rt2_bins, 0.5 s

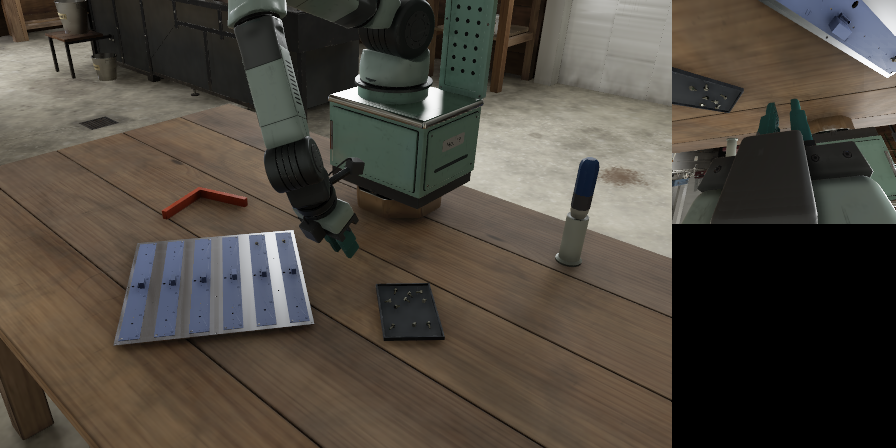R 313 127 64, -51 -1 -86, 3 -100 0, 20. Camera 975 748 609, -63 -61 -48, -70 72 0

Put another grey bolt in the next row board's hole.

0 111 217 128 126 193 134 201
